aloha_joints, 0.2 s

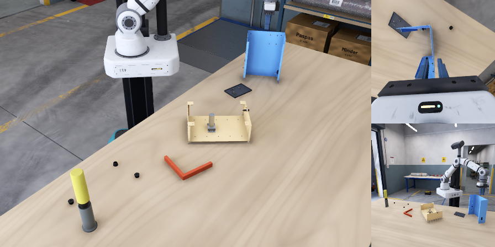R joints -92 42 73 0 65 16, 35 648 272, 0 0 -100, -97 24 0, 22. Torso joints 532. Base. Camera 1716 122 978, -80 6 -60, 8 100 0
[-1.610, 0.731, 1.269, 0.001, 1.138, 0.279, 0.20, 0.532, 0.000, 0.000, 0.000]

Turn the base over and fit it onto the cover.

[-1.610, 0.733, 1.267, 0.002, 1.137, 0.279, 0.20, 0.532, 0.000, 0.000, 0.000]
